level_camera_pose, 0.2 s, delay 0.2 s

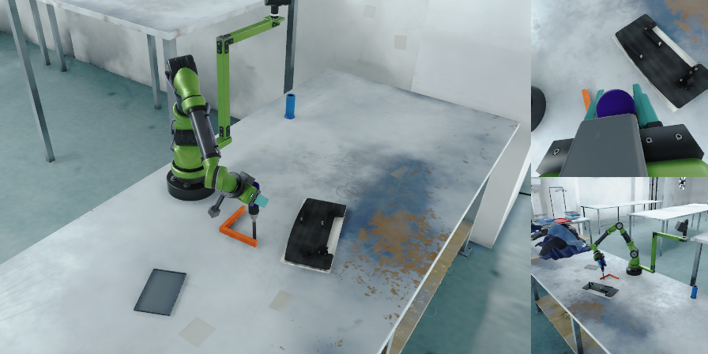R 0 853 1139, 48 69 54, 74 1 -67, 42. Camera 1005, 2 56 83, 100 -3 0
R500713535548569554574501433042

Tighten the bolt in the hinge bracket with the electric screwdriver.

R499714533535585540574501433041
